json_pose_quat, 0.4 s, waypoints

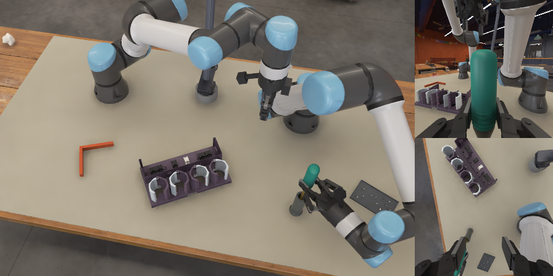R 370 253 1161, -1 0 -100, -100 9 1, 61. L 488 427 970, -71 -71 0, -71 71 0, 35. Camera 1122 219 2011, -58 -11 -81, -19 98 0
{"right": {"position": [0.370, 0.253, 1.161], "rotation": [0.005, 0.676, -0.737, -0.002], "gripper": 0.061}, "left": {"position": [0.488, 0.427, 0.970], "rotation": [0.653, 0.271, -0.654, 0.269], "gripper": 0.035}}

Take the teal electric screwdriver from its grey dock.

{"right": {"position": [0.360, 0.210, 1.161], "rotation": [0.004, 0.677, -0.736, -0.002]}, "left": {"position": [0.488, 0.427, 0.995], "rotation": [0.651, 0.271, -0.656, 0.268], "gripper": 0.026}}
